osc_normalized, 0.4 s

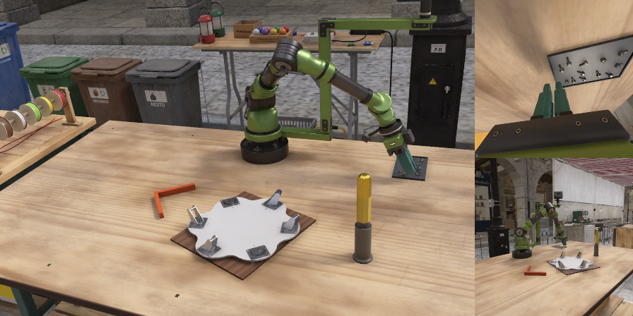R 77 495 43, 2 43 -90, -100 4 0, 10. Camera 1436 589 783, -80 -39 -45, -39 92 -10

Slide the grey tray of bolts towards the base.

[-0.030, 0.021, -0.053, -0.003, 0.000, 0.059, 0.79]
